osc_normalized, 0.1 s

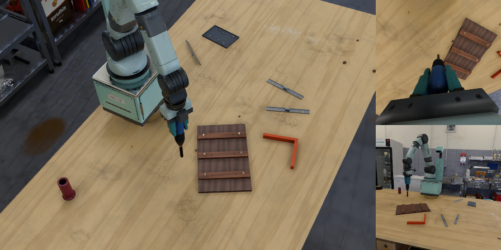R 311 -186 239, 0 0 -100, 43 90 0, 36. Camera 917 -1001 1465, -37 53 -77, 86 51 -6

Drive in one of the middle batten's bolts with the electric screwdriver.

[0.065, 0.099, -0.039, -0.007, 0.009, 0.042, 1.00]
